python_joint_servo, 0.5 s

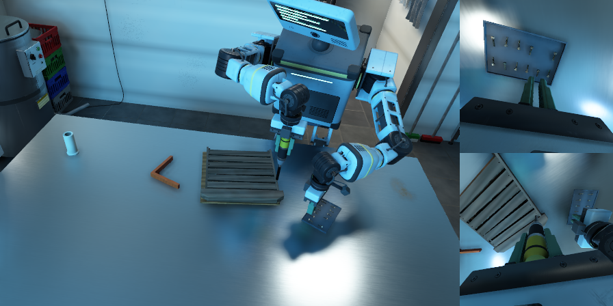R joints 133 9 -95 78 103 -91 67, 540 -5 219, 0 0 -100, 0 100 0, 32. L joints 98 23 -71 76 68 -94 -56, 594 145 37, 0 0 -100, 97 -25 0, 11. Torso joints 371. Base. Camera 1493 109 937, -74 -24 -63, -36 93 7
right.servo_j([2.322, 0.166, -1.650, 1.353, 1.802, -1.581, 1.177])
right.gripper.move(0.032)
left.servo_j([1.705, 0.400, -1.234, 1.318, 1.183, -1.649, -0.984])
left.gripper.move(0.011)
torso.move(0.371)
base.move(0.000, 0.000, 0.000)

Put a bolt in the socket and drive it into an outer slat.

right.servo_j([2.284, 0.177, -1.664, 1.389, 1.767, -1.545, 1.198])
right.gripper.move(0.015)
left.servo_j([1.675, 0.397, -1.244, 1.292, 1.162, -1.611, -1.008])
